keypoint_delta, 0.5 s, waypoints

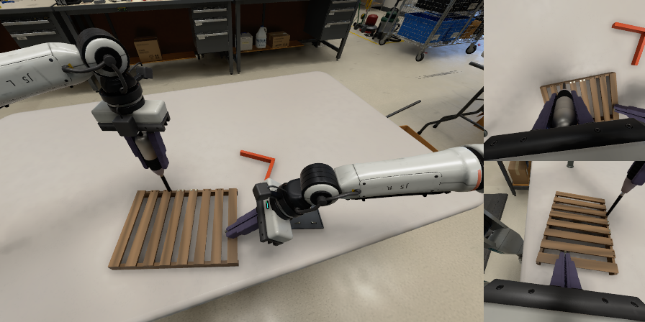R -24 490 200, -63 78 -2, -3 -1 100, 2. L -222 375 333, 0 100 -2, 100 0 -3, 36. Base. Head 1 48. Camera 537, 0 74 67, 100 0 0

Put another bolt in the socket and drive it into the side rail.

R499509501503501504504502495 L500504501490500498510500498 B500500500
